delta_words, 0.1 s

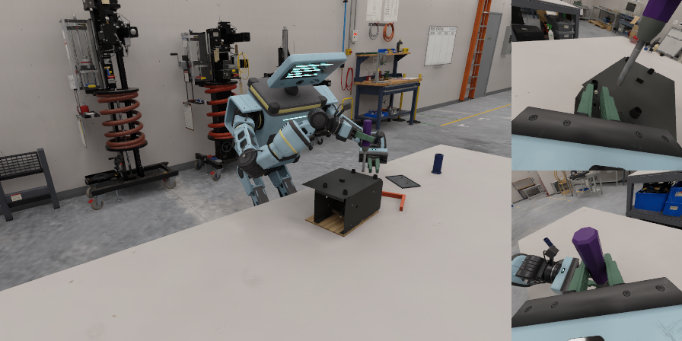R 414 311 1153, 93 38 -3, -3 0 -100, 28. L 455 449 1176, -25 31 -92, -96 0 27, 14. Base. Camera 624, -1 35 94, 100 4 0

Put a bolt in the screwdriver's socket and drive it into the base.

R up 1 tipaway 0 close 28 L near 1 B500500500
